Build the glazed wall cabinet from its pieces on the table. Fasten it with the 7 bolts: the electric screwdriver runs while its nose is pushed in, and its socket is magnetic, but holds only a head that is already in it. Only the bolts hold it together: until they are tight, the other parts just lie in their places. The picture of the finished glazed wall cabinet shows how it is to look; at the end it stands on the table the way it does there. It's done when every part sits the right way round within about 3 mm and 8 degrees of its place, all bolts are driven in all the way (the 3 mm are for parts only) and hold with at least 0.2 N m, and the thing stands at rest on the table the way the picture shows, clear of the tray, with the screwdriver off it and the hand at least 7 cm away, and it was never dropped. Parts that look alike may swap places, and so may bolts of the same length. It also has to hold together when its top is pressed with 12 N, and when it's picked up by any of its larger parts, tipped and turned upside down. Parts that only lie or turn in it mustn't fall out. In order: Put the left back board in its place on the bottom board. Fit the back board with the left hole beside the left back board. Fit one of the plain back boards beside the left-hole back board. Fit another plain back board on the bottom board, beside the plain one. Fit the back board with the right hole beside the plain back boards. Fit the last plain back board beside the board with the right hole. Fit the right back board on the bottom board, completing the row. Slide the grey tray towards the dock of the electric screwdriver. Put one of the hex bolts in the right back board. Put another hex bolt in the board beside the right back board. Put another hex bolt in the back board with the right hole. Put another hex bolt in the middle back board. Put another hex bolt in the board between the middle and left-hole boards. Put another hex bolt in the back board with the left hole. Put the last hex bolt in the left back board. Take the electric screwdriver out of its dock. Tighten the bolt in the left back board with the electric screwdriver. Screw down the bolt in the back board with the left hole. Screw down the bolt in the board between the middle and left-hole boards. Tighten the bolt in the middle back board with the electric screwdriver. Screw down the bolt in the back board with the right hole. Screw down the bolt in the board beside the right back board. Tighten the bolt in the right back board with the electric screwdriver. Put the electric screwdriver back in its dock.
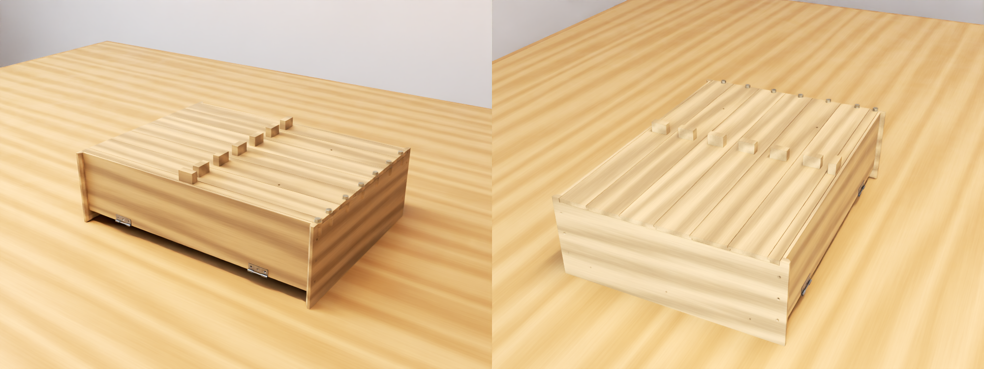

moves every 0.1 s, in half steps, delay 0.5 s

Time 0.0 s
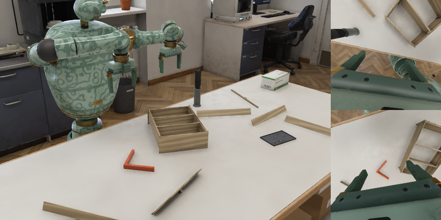C524 R454640611501600500577499564110e388588583 L509645696500600500424500435110e516614764

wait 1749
R501500502502500499500
R502500504505502497500
R505502509512506496500e495508494 L498498501
R507504514520510494500e492510493
R514502518528514492500e487516489
R517498523535518489500e484522486
R522496525541524488500e480530483
R531486524548530484500e476532483
R534480523555536485500e472538481
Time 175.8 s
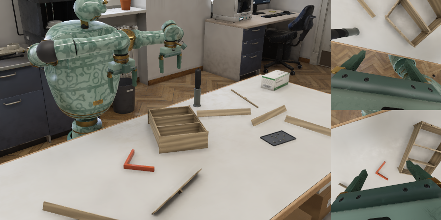C524 R455641612503600504578495562110e387589583 L509645696500600500424500435110e516614764

R541468514561544484500e467540481
R550456501570552484500e465546480
R553440481578558484500e459546481
R554432456583564486500e455550483 L498500501
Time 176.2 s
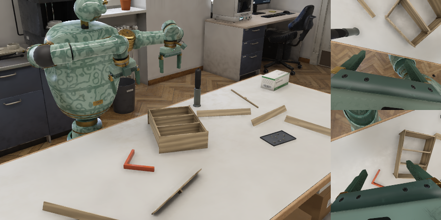C524 R459641616512596527585476548110e384594580 L509645696500600500424500435110e516614764

R556426421589572489500e451550485
R551428385595578491500e449552488
R539438346598582494500e445552490
R522450308601586495500e443548494
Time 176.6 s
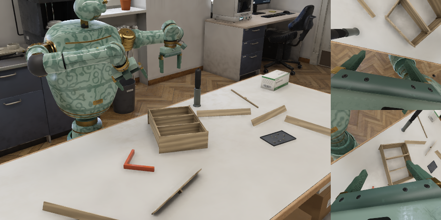C524 R468634620535574558589454504110e378601576 L509645696500600500424500435110e516613764

R500472279606588496500
R474496261606588496500e445538499
R448520254606588496500
R425542262604588495500
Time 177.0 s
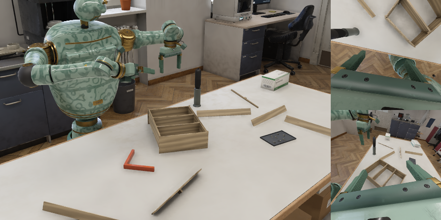C524 R481618600577523559564475427110e365614573 L509645696500600500424500435110e516613764

R405556279603586494500
R391570304599584491500e474502502
R383574333592582490500
R379582367588578492500
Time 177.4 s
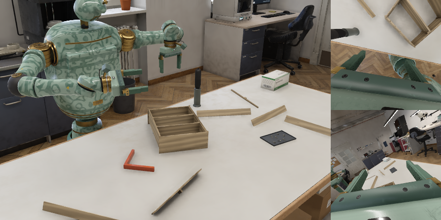C524 R479614553600495506508542410110e354621573 L509645696500600500424500435110e516614764

R377580399583574490500
R380580430577570491500
R386574456571566492500
R396568478564562493500e499484498
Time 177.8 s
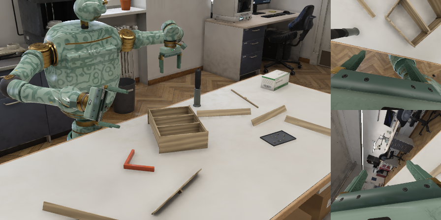C524 R459627508585508447472591470110e349621573 L509645696500600500424500435110e516614764

R407560495558556494500
R416550508552550495500
R428542517546544498500
R440534523540538499500e502486499
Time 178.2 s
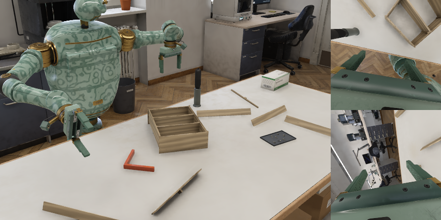C524 R433644489552543426482590540110e347620573 L509645696500600500424500435110e516614764

R451526523534532500500
R459518521527526500500
R469512518521518501500
R478506514514512502500
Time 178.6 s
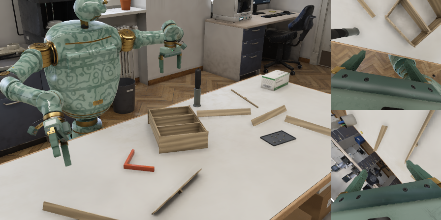C524 R414657488526571434509566575110e346618573 L509645696500600500424500435110e516614764

R489502508509508500500
hold
hold
hold
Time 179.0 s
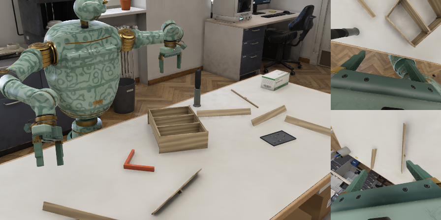C524 R404662493514584448527548584110e345616573 L509645696500600500424500435110e516614764

hold
hold
hold
hold
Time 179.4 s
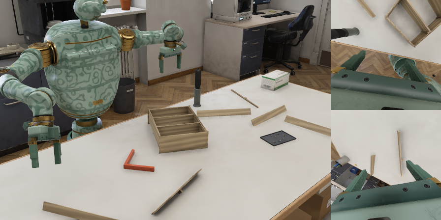C524 R402663494512587452531543585110e346616573 L509645696500600500424500435110e516614764

hold
hold
hold
hold
R498500501
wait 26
R500500500500500500490 L499500498
R498504501 L500508487500504500500
R498510501500500500485 L502520470500508500500
R500516500 L503532449500512500500
R501520502500500500485 L503542433500516500500
R499520503 L503548424500518500500
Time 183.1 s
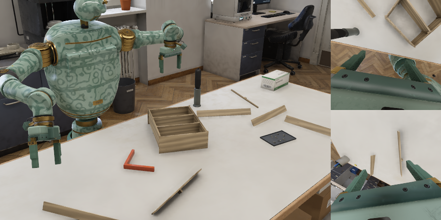C524 R402663494512587452530543585100e346616573 L509646696500600500424500435110e516614764

R498520501500500500485 L504550421499520498500e514544423
R498520501 L503552419497522499500
R499522503500500500485 L504554417497522499500
R499522503 L503552419499520498500
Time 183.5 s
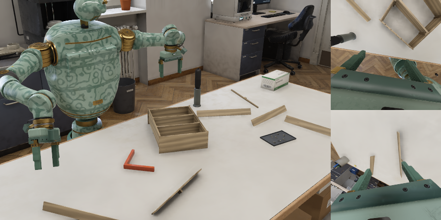C524 R402667494512587452530543585070e346617573 L510652686500600501418500442110e520620753

R500520500500500500490 L502546427499518498500
R500516500 L502534443497514499500
R499512503 L501524459497510499500
R499506503 L501512479
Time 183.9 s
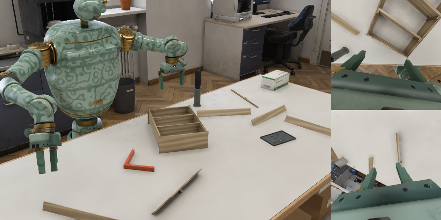C524 R402671494512587452531543585042e346618573 L510662671500600500411500454110e522628741

hold
L500498500
hold
hold
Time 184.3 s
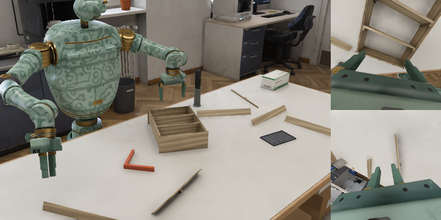C524 R402675494511587452530543585030e346621573 L511671656500600501406500465110e520638724

hold
hold
hold
hold
hold
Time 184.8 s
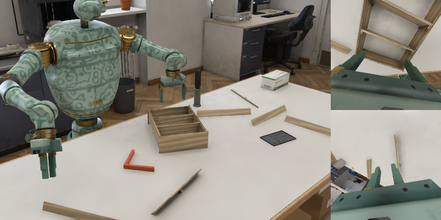C524 R402676494511587452530543585030e346621573 L511672655500600500406500465110e520639723

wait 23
R499510503
R501526506
R501550511
R500570513e503522501
R498582513
R497586508
R496578500
R494562489
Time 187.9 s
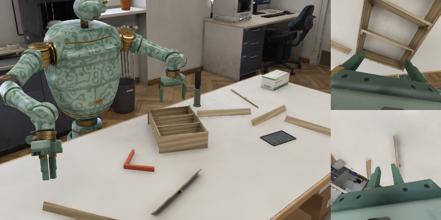C524 R402679495511587452531543585030e346623574 L511672655500600500406500465110e520639723

R493544486
R494532488
R496518493
hold
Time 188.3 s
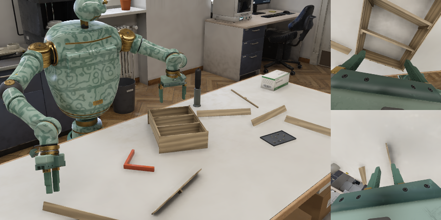C524 R402697497511587452530543585030e349630575 L511672655500600500406500465110e520639723

hold
hold
hold
hold
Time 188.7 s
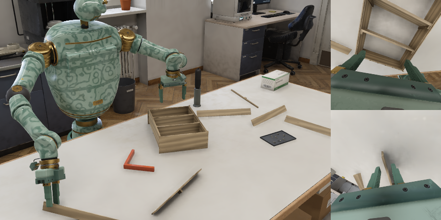C524 R401706494511587452530543585030e353634576 L511672655500600500406500465110e520639723

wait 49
R498500501500500500470
hold
hold
R500498500
R500492500 L495498496497502499495
R501478502 L486496482493506499500
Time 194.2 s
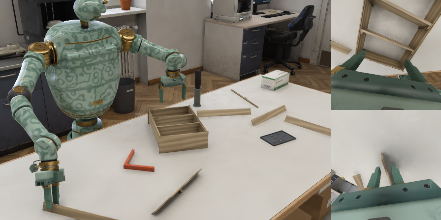C524 R401707494511587452530543585030e354635576 L511672655500600500406500465110e520639723

R500458504502500499500 L476492467486510498492e488524481
R500438513504500498500 L465488455478516498500
R508434532509500495500 L455486444473520496488
R519446562518500491500 L446482436468522494500e470552464
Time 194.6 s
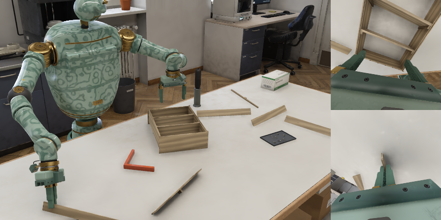C524 R401707494511587452530543585004e354635576 L511672655500600500406500465110e520639723

R529460586527498486500e456472498 L443480430463524494488
R532470601530498484500 L442480429461526495500
R534474609533498485500 L441480430463526494488
R533478611533496485500 L436478430463526494500e436560455
